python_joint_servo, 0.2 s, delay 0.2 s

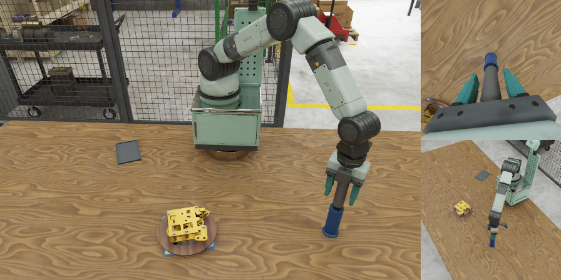R joints -44 51 -4 84 4 45 68, 423 340 157, 0 0 -100, 50 87 0, 56. Camera 1105 63 806, -82 -10 -57, -10 99 -3
arm.servo_j([-0.761, 0.886, -0.068, 1.469, 0.072, 0.790, 1.191])
arm.gripper.move(0.056)

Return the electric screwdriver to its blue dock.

arm.servo_j([-0.765, 0.798, -0.075, 1.458, 0.067, 0.890, 1.194])
